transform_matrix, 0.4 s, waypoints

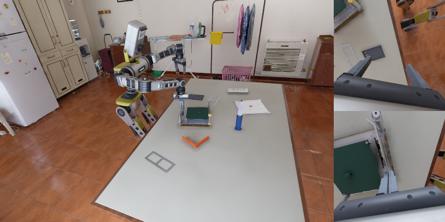R 485 -100 101, 0 0 -100, -97 -25 0, 1. L 367 230 272, -1 0 -100, -87 50 1, 97. Base. Camera 960 -1332 873, -38 77 -52, 92 39 -9
right matrix: 0.245 -0.969 -0.003 0.485 -0.969 -0.245 -0.004 -0.100 0.003 0.004 -1.000 0.101; gripper: 0.001
left matrix: -0.498 -0.867 -0.009 0.367 -0.867 0.498 0.003 0.230 0.002 0.010 -1.000 0.272; gripper: 0.097
base: 0.000 0.000 0.000

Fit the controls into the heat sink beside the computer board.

right matrix: 0.245 -0.969 -0.003 0.484 -0.969 -0.245 -0.005 -0.099 0.004 0.004 -1.000 0.102; gripper: 0.000
left matrix: -0.498 -0.867 -0.009 0.367 -0.867 0.498 0.004 0.230 0.001 0.010 -1.000 0.272
